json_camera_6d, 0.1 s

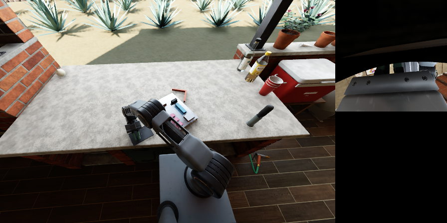R -197 173 728, 33 94 -7, 92 -31 22, 12. Base. Head -4 54. Camera 716, 0 -59 -81
{"arm": {"position": [-0.197, 0.173, 0.728], "rotation": [-0.190, 0.137, 0.972, 0.924, -0.309, 0.224], "gripper": 0.012}, "base": [0.000, 0.000, 0.000], "head": [-0.069, 0.943]}

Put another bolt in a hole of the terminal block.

{"arm": {"position": [-0.196, 0.173, 0.728], "rotation": [-0.190, 0.137, 0.972, 0.924, -0.308, 0.224], "gripper": 0.000}, "base": [0.000, 0.000, 0.000], "head": [-0.071, 0.943]}
